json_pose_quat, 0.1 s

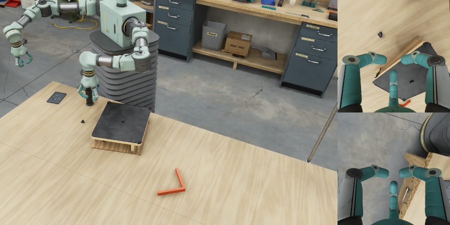R 586 -293 126, -14 -14 -98, -25 96 -10, 24, tips 0 -20 133, 18 10 133, -17 10 132. L 418 325 168, -1 0 -100, -86 -51 1, 33, tips 0 25 133, 21 -12 133, -21 -12 132. Base. Camera 988 1614 1162, -52 -59 -61, -78 61 8
{"right": {"position": [0.586, -0.293, 0.126], "rotation": [0.077, 0.120, -0.988, 0.059], "gripper": 0.024, "thumb": [0.000, -0.020, 0.133], "index": [0.018, 0.010, 0.133], "middle": [-0.017, 0.010, 0.132]}, "left": {"position": [0.418, 0.325, 0.168], "rotation": [0.002, 0.870, -0.494, -0.003], "gripper": 0.033, "thumb": [0.000, 0.025, 0.133], "index": [0.021, -0.012, 0.133], "middle": [-0.021, -0.012, 0.132]}, "base": [0.000, 0.000, 0.000]}

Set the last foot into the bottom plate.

{"right": {"position": [0.587, -0.293, 0.125], "middle": [-0.018, 0.010, 0.133]}, "left": {"position": [0.450, 0.311, 0.110], "rotation": [0.000, 0.769, -0.639, -0.002], "index": [0.021, -0.013, 0.133]}}
